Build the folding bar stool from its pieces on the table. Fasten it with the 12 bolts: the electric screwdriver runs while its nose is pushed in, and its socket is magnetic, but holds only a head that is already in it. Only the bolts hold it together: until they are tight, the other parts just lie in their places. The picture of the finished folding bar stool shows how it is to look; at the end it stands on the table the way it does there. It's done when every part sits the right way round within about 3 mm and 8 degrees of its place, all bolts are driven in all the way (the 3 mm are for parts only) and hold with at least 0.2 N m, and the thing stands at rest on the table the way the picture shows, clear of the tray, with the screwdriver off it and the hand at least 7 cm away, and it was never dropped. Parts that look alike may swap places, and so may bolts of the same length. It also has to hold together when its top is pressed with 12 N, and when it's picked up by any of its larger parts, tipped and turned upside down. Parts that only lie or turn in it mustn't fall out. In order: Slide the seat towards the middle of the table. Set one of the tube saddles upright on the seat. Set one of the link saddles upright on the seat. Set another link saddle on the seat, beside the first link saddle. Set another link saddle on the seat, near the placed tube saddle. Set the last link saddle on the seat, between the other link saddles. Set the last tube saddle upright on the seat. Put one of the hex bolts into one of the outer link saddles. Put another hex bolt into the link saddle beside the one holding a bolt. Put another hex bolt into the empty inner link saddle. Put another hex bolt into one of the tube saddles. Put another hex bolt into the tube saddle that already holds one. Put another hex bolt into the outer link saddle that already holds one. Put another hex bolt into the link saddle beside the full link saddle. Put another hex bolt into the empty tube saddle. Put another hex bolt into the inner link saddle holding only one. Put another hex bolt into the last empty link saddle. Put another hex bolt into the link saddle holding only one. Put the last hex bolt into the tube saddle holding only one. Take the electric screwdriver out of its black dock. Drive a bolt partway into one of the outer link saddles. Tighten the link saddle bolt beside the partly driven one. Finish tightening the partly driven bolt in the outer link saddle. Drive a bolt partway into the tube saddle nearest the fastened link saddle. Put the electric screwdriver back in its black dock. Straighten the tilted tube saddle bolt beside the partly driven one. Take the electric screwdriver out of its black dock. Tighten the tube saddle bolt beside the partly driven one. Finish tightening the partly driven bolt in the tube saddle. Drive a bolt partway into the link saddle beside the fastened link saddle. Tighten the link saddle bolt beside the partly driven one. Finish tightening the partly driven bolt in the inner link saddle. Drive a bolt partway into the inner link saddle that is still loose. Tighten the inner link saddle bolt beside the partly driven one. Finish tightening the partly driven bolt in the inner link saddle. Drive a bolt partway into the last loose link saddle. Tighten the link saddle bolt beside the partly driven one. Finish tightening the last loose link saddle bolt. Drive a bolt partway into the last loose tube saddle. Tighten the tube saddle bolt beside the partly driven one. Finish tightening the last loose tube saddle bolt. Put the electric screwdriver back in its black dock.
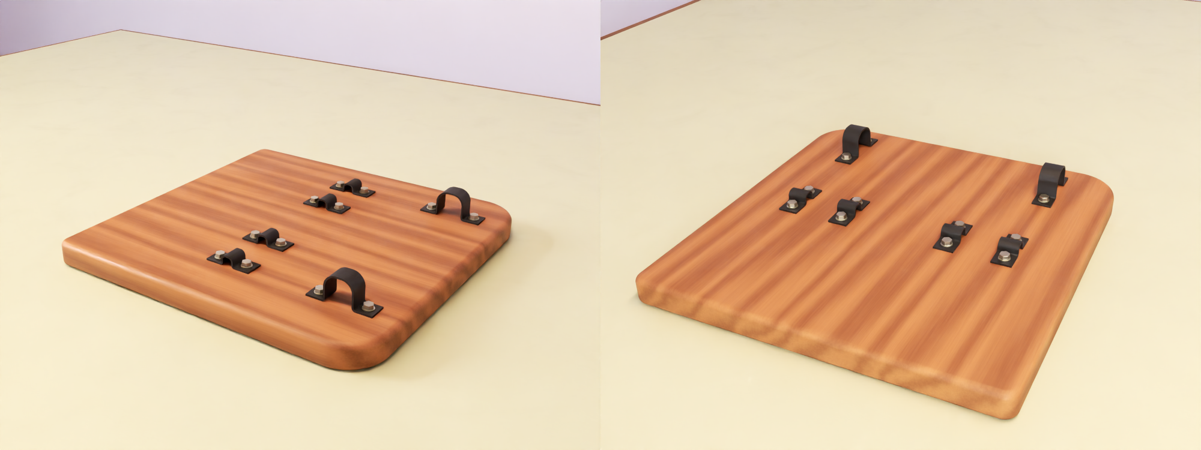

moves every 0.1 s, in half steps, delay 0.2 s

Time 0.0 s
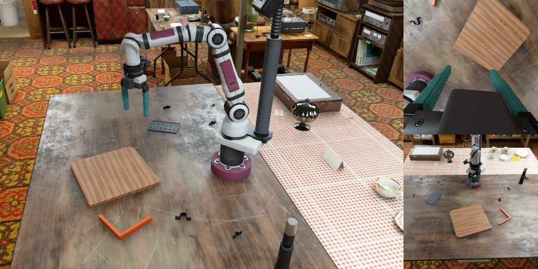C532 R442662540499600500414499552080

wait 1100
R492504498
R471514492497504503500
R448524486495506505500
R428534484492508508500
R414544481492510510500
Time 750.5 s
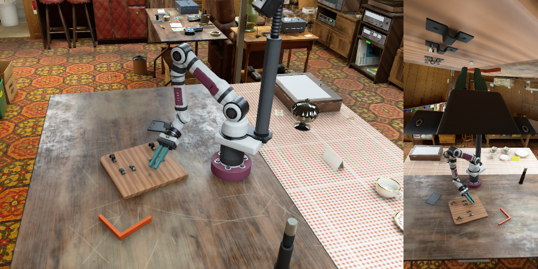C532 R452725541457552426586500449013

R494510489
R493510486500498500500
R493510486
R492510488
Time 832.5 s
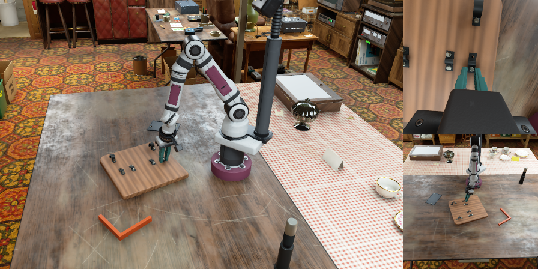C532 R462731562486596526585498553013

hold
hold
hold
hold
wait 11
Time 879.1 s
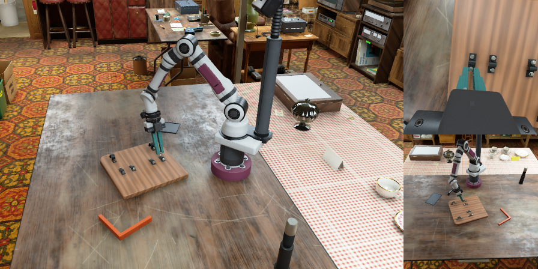C532 R459728570518596477416503446008

hold
hold
R500500500
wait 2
R500502498
R500506498
R500506498
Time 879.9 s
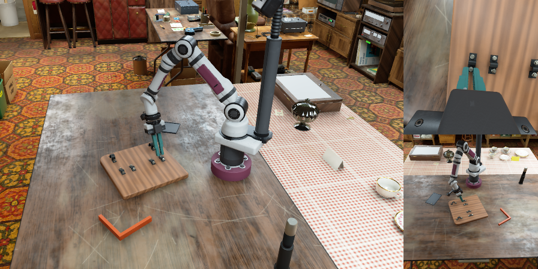C532 R459730570518596477416503446008

R500506500
hold
hold
hold
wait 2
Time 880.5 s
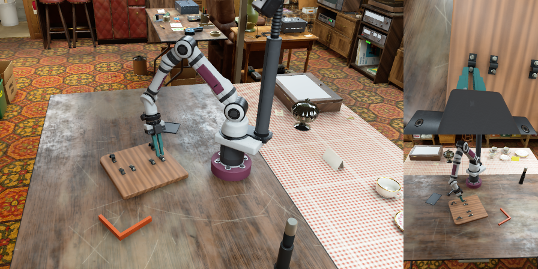C532 R459730570518595476416503446008

R498504500
hold
hold
hold
hold
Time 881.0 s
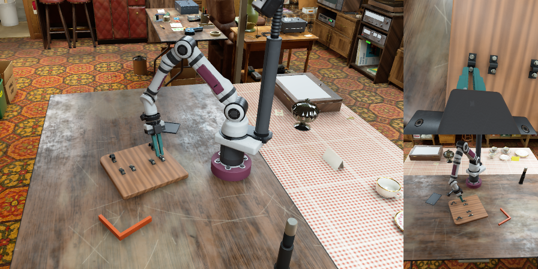C532 R459730570518596477416503446008

hold
hold
hold
R498502500
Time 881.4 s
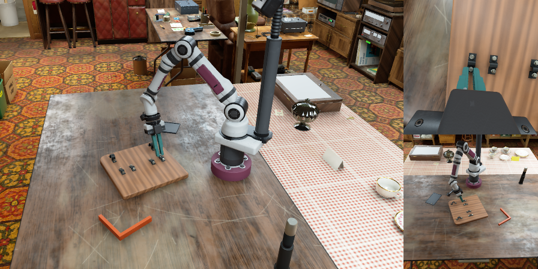C532 R459730570518596477416503446008

hold
hold
hold
hold
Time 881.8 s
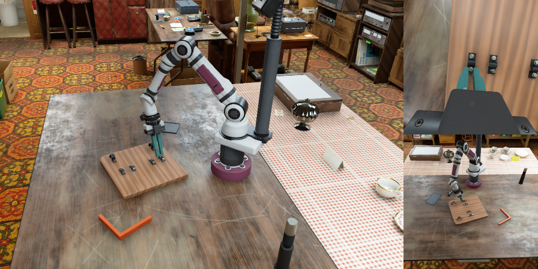C532 R458730570518596477416503446008

hold
hold
R500502500
R500508498
R500508498
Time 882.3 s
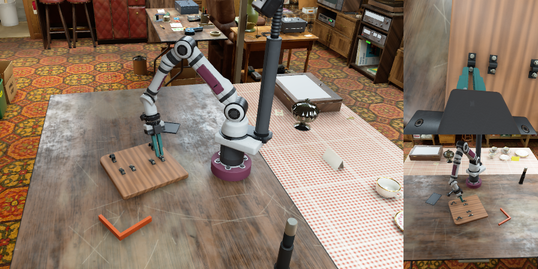C532 R458730570518596477416503446008

R500504500
R500502500
hold
hold
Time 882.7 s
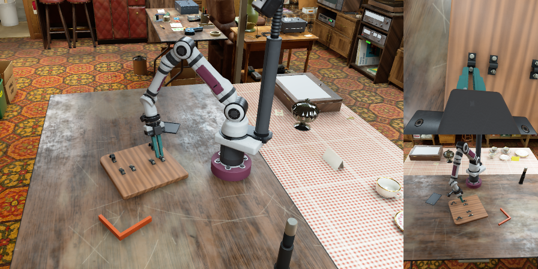C532 R458731570518596477416503446008

hold
hold
R500502500500500500514
R500502500500500500505
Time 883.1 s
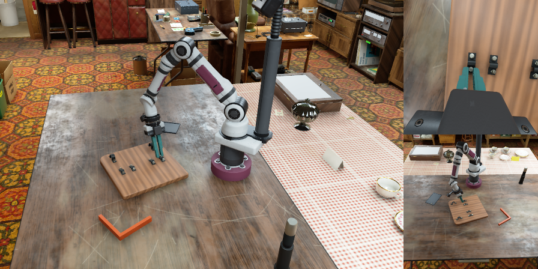C532 R458731570518596477416503446008

hold
hold
hold
hold
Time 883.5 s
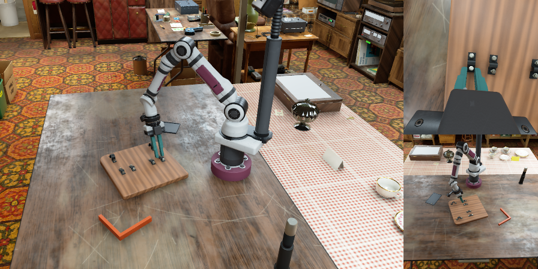C532 R458731570518596477416502446014

hold
hold
hold
hold
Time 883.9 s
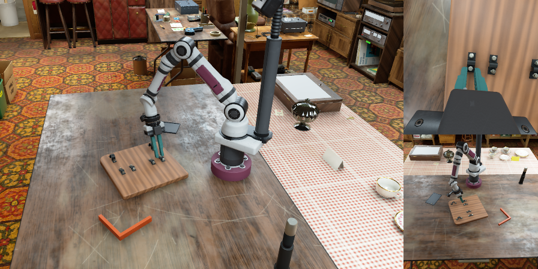C532 R458731570517596477416502446013

hold
hold
hold
hold
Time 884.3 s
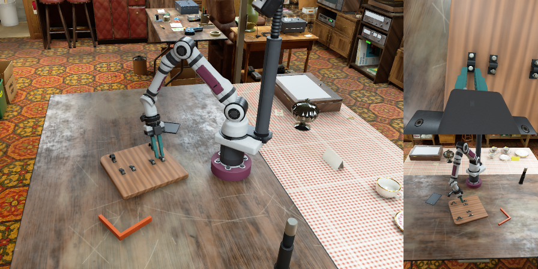C532 R458731570517596477416502446013

hold
hold
hold
hold
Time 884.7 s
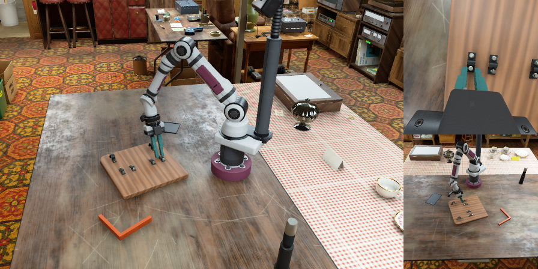C532 R458731570517596477416502446013

hold
hold
hold
hold
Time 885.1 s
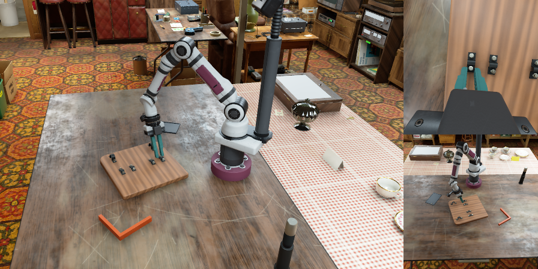C532 R458731570517596477416502446013

hold
hold
hold
hold
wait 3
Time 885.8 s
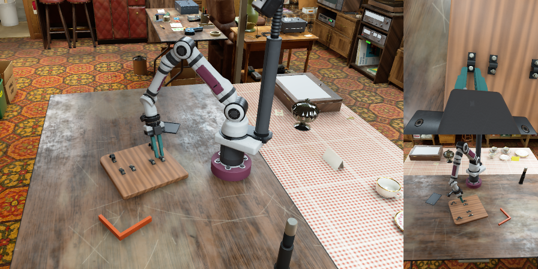C532 R458731570517596477416502446013

hold
hold
hold
hold
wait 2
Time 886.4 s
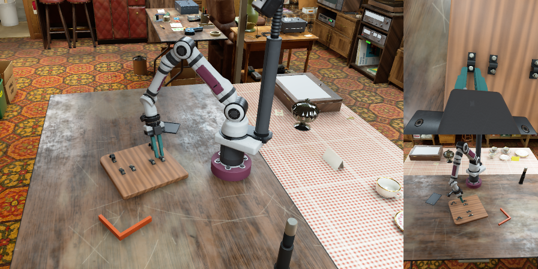C532 R458731570517596477416502446013

hold
hold
hold
hold
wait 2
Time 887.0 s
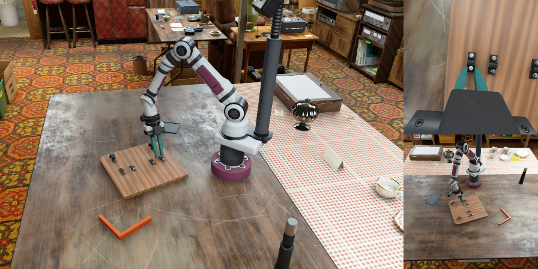C532 R458731570517596477416502446013

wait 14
R500498500
R500488500
R495474503500502500500
R487464512502508500500
R474460523506518501500
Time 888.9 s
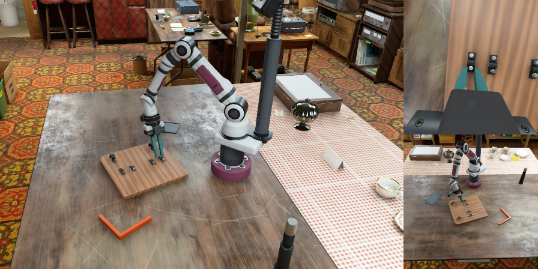C532 R458730570518596477416502446013

R461472539510536500500
R452484551513550499487
R452488559513558499500
R455490564513560499500
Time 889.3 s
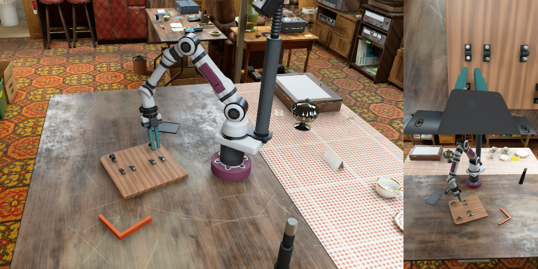C532 R453723575514597478409504459013

R457494566513562499500
R461498567513562499500
R465498566512562501500
R471498567512562501500
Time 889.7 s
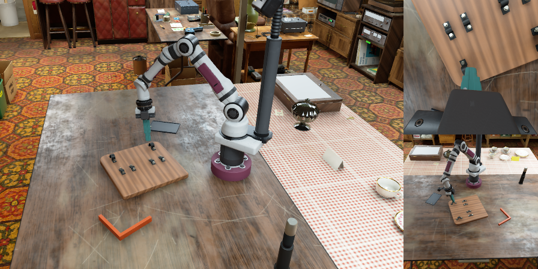C532 R444721588507598482400507501000

R475498568511562498500
R479502567509564498500
R481504569509564498500
R485506570509562498500
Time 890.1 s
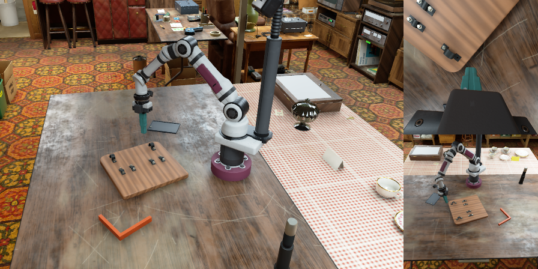C532 R437720601501599488411506545000

R489510569507562497500
R491512570507562497500
R497514569507562497500
R501516568507564497500
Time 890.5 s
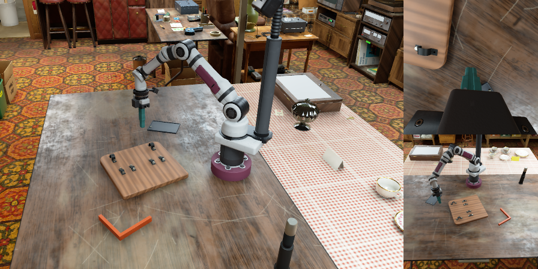C532 R434721616499600493441505580000

R504520566507564497500
R506524565507560497500
R509528559506556499500
R510530547504548499500
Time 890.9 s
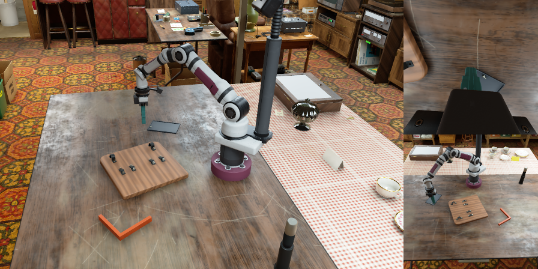C532 R434725629499600497483503598000

R508536528504530499500
R503538513502512498500
R501524504502504500500
hold
